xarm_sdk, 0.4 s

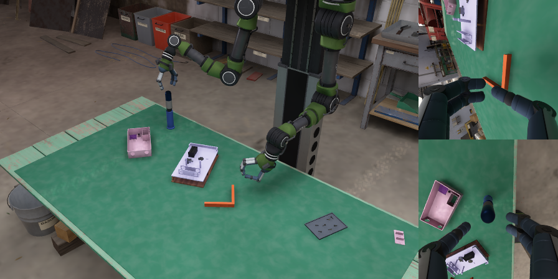R 320 -574 271, 0 0 -100, -100 -1 0, 61, tips 0 -40 145, 12 39 146, -12 38 147. L 498 105 107, 57 -58 -58, -30 52 -80, 8, tips 0 13 129, 12 -13 130, -12 -12 130. Base. Camera 1633 964 1231, -61 -57 -55, -68 73 -1
right.set_servo_cartesian([320.0, -574.0, 271.1, 179.9, -0.1, -89.6])
right.set_gripper_position(414)
right.move_thumb(0.0, -39.8, 145.1)
right.move_index(11.5, 38.9, 146.2)
right.move_middle(-11.5, 38.5, 146.6)
left.set_servo_cartesian([497.6, 105.2, 107.4, -125.9, 7.3, -140.3])
left.set_gripper_position(56)
left.move_thumb(0.0, 13.2, 129.4)
left.move_index(11.5, -12.5, 130.2)
left.move_middle(-11.5, -11.9, 130.1)
base.move(0.0, 0.0, 0.0)

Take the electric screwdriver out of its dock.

right.set_servo_cartesian([320.1, -574.0, 271.0, 179.9, -0.1, -89.6])
right.set_gripper_position(417)
right.move_thumb(0.0, -40.1, 145.1)
right.move_index(11.5, 39.2, 146.3)
right.move_middle(-11.5, 38.6, 146.6)
left.set_servo_cartesian([492.6, 178.5, 108.2, -126.1, -6.3, -108.4])
left.set_gripper_position(59)
left.move_thumb(0.0, 14.1, 128.8)
left.move_index(11.5, -12.8, 130.3)
left.move_middle(-11.5, -12.2, 130.2)
base.move(0.1, -0.1, 0.0)
